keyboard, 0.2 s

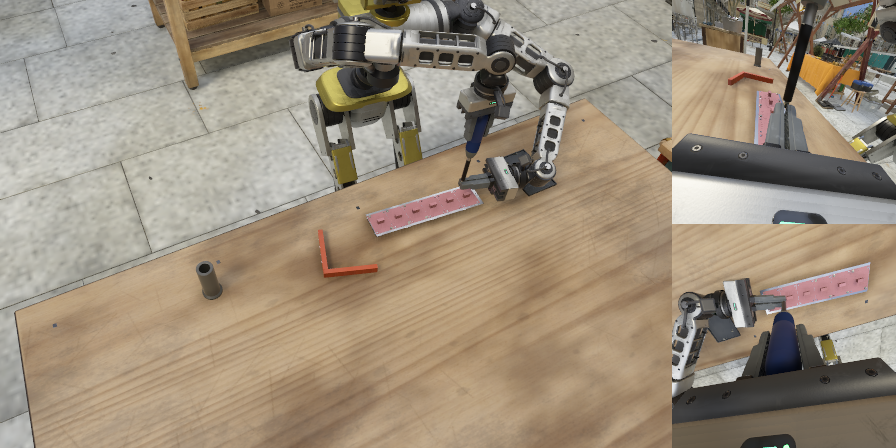R 326 853 903, 0 100 0, -94 0 -35, 32. L 333 1031 904, -98 0 -18, -18 0 98, 2. Base. Camera 1876, 0 80 60, 100 0 0

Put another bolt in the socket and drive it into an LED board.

R> x32 L> r3 z3
